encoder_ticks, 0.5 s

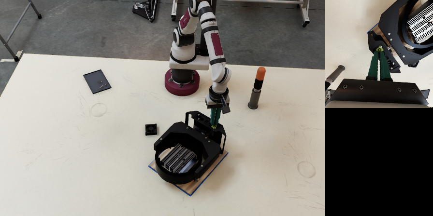R joints -21 25 102 -16 62 172, 372 142 162, 0 0 -100, 22 -98 0, 5. Camera 1338 30 1267, -68 -6 -73, -9 100 0
1811,2333,3207,1862,2748,4001,5

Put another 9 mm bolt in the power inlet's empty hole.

1813,2331,3206,1860,2753,3997,20
